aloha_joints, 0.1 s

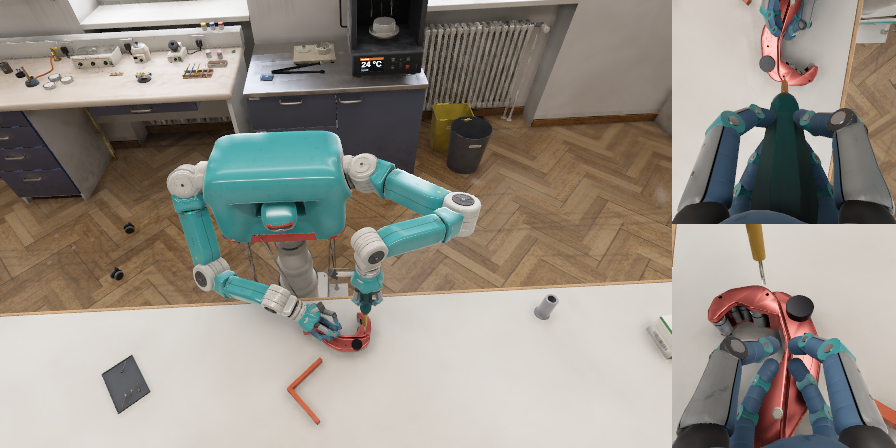R joints 33 -1 -46 91 -142 56 -62, 402 165 819, 22 79 -57, 58 -57 -58, 16, tips 0 -15 123, 14 0 123, 0 15 123, -16 0 123. L joints 77 69 -54 118 -81 98 -69, 401 256 1011, 2 -1 -100, -72 -69 0, 25, tips 0 20 122, 19 0 123, 0 -19 123, -20 0 123. Torso joints 413. Base. Camera 956 196 1930, -67 -1 -74, 2 100 -4
[1.337, 1.202, -0.951, 2.063, -1.408, 1.718, -1.211, 0.20, 0.000, 0.020, 0.122, 0.019, 0.000, 0.123, 0.000, -0.019, 0.123, -0.020, 0.000, 0.123, 0.574, -0.010, -0.794, 1.587, -2.480, 0.979, -1.088, 0.13, 0.000, -0.015, 0.123, 0.014, 0.000, 0.123, 0.000, 0.015, 0.123, -0.016, 0.000, 0.123, 0.413, 0.000, 0.000, 0.000]

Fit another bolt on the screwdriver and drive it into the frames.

[1.338, 1.201, -0.950, 2.062, -1.407, 1.719, -1.210, 0.08, 0.000, 0.002, 0.113, -0.009, -0.003, 0.105, 0.002, 0.009, 0.105, 0.007, -0.003, 0.106, 0.573, -0.009, -0.795, 1.588, -2.480, 0.979, -1.088, 0.13, 0.000, -0.015, 0.123, 0.014, 0.000, 0.123, 0.000, 0.015, 0.123, -0.015, 0.000, 0.123, 0.413, 0.000, 0.000, 0.000]
